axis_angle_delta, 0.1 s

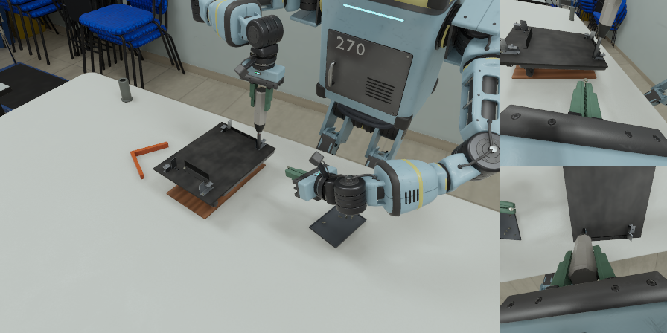R 388 -159 265, 0 0 -100, 18 -98 0, 33. L 462 11 152, -23 -90 -38, -97 25 0, 2. Base. Camera 1107 371 826, -59 -46 -67, -63 77 3

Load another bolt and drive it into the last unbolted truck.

right position: 0.0 0.0 -0.4; rotation: 0.29 -0.95 -0.08 0.1; gripper: 0.1
left position: 0.0 0.0 -0.1; rotation: 0.37 -0.93 -0.04 0.2; gripper: 0.0
base: 0.0 0.0 0.0
